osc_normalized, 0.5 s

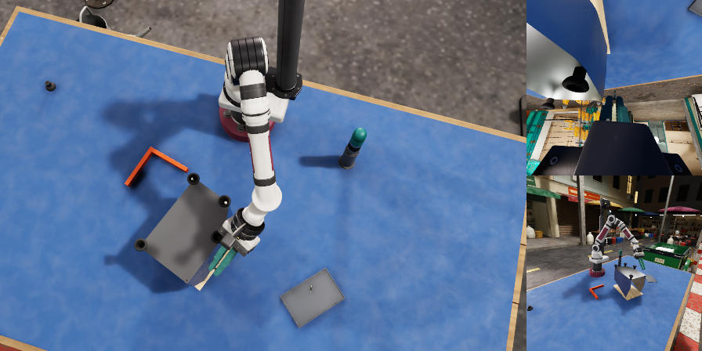R 476 77 204, 64 -32 -70, 46 89 2, 6. Camera 560 228 1307, -29 -10 -95, -29 96 -1

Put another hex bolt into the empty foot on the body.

[0.109, -0.657, 0.158, -0.258, -0.413, -0.194, 0.84]
